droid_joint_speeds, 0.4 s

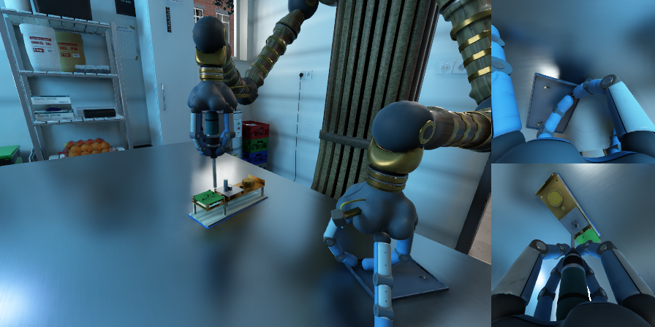R joints 17 34 -53 95 29 -113 28, 649 -26 183, 0 1 -100, 96 27 1, 24, tips 0 -21 178, 20 1 178, -2 23 178, -23 -2 178. L joints 91 28 -99 101 31 -92 142, 539 362 8, 3 -6 -100, 63 -77 6, 8, tips 0 14 163, 146 0 158, 0 -14 163, -146 0 157. Torso joints 474. Base. Camera 945 519 345, -57 -76 -32, -80 60 1

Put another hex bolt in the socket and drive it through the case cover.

[0.09, 0.21, -0.17, 0.09, 0.28, -0.07, 0.21, 0.95, 0.000, 0.000, 0.000, 0.000, 0.000, 0.000, 0.000, 0.000, 0.000, 0.000, 0.000, 0.000, 0.02, 0.02, -0.04, -0.01, 0.02, 0.05, 0.01, 0.96, 0.000, 0.000, 0.000, 0.000, 0.000, 0.000, 0.000, 0.000, 0.000, 0.000, 0.000, 0.000, -0.002, 0.000, 0.000, 0.000]
